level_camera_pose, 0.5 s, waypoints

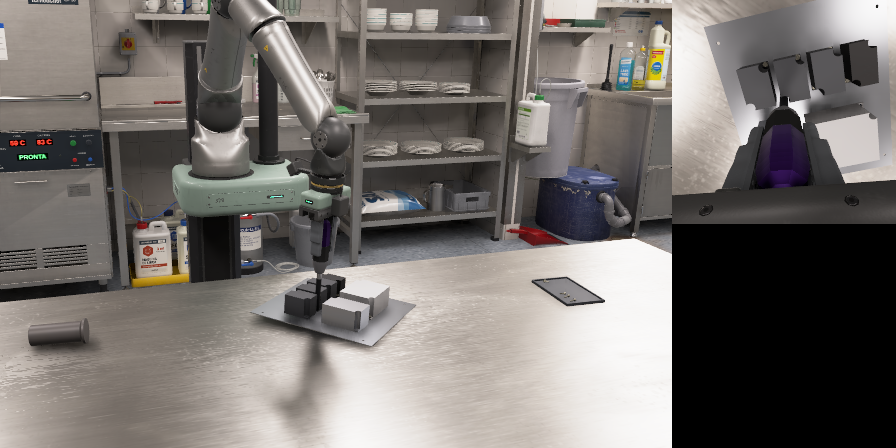R -21 441 1308, -7 100 4, 56 1 83, 31. Base. Camera 595, 0 29 96, 100 -2 0
R495610577493600504556501583031 B500500500

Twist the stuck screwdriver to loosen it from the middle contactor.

R494610577495600505559499581021
